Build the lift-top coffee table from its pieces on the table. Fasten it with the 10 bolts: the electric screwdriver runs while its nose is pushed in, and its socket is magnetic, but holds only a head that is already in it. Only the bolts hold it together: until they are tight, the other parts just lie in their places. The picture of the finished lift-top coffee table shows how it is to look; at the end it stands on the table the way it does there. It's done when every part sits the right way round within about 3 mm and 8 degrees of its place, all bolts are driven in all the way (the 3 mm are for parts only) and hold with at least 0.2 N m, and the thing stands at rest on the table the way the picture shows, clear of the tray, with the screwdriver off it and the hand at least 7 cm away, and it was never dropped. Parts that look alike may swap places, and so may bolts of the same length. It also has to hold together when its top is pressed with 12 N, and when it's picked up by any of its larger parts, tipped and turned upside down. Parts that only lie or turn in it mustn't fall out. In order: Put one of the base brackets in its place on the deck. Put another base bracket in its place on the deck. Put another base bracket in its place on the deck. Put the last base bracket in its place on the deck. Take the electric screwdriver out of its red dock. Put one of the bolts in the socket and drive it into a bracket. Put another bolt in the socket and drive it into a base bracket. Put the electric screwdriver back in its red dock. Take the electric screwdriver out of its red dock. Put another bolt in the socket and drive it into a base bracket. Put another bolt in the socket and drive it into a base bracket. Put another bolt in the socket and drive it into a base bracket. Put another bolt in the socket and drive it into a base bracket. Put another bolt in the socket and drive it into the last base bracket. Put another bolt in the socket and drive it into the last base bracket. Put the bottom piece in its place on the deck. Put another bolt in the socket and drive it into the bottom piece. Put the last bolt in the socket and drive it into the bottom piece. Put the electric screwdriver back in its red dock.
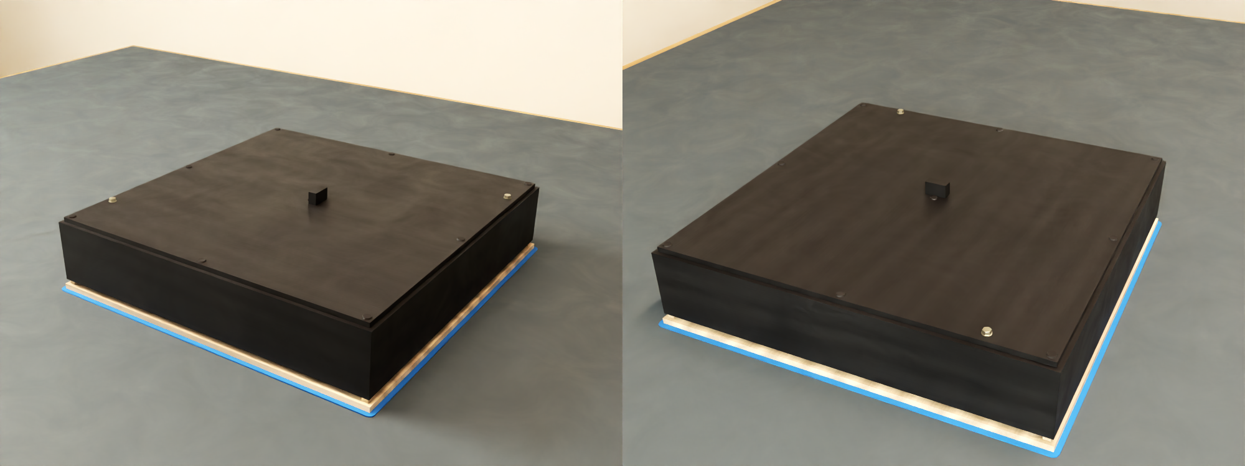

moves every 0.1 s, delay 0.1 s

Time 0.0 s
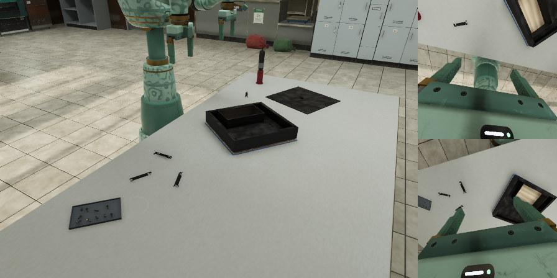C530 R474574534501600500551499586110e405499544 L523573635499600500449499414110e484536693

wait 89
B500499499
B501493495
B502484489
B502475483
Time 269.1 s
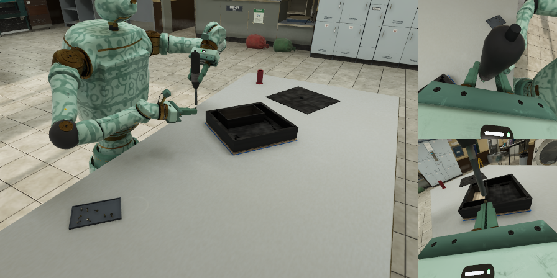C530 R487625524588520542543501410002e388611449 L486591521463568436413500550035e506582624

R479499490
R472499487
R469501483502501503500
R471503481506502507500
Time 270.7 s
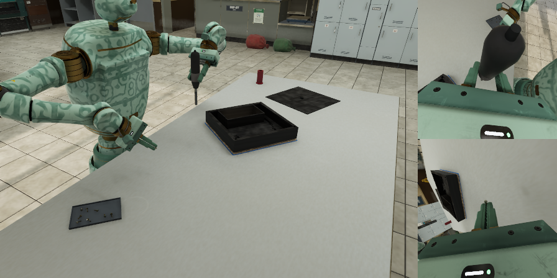C530 R450639474561574530440567455002e349579441 L486591521463568436413500550035e506582624

R481511462511528524500
R481511462510530523500
R480510462508531522500
R480510461507532522500
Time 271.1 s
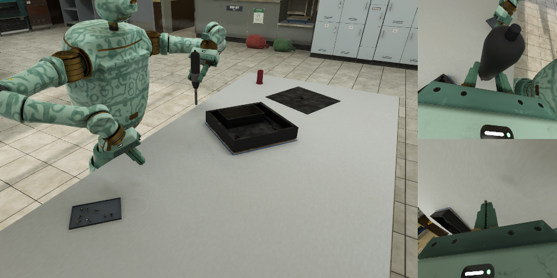C530 R442644457543588521410544499002e347578442 L486591521463568436413500550035e506582624

R480510461505533521500
R480510462503534520500
R480509462501534519500
R479508462499534518500
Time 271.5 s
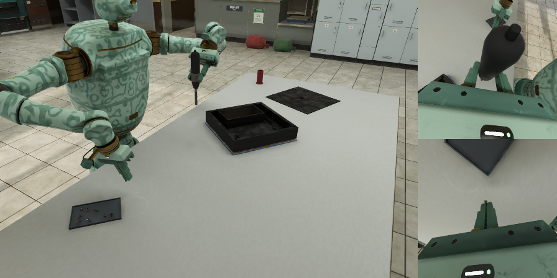C530 R433649440523597512413515548002e350578441 L486591521463568436413500550035e506582624

R480509464498533517500e514496497
R482511466496531515500
R488513475496522510500
R493516488497511505500
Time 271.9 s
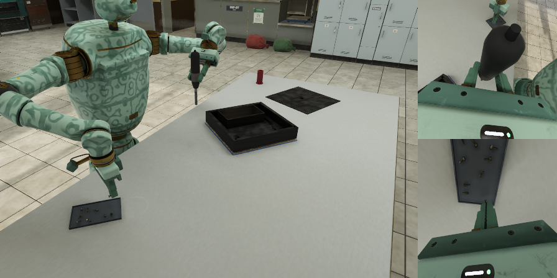C530 R426654425504600503443500582002e355577440 L486591521463568436413500550035e506582624

R497514495498505502500
R499511499
R500507500500500500500
R500504500
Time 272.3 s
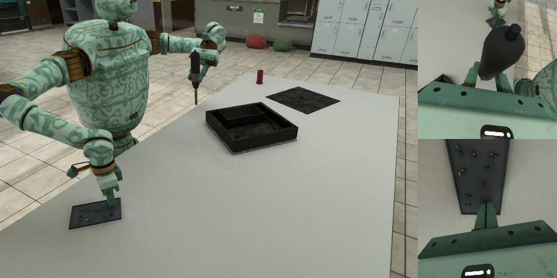C530 R424660423501600501449500586002e358578440 L486591521463568436413500550035e506582624

hold
R500500501
hold
R499499501500500500514
R499499500500500500507
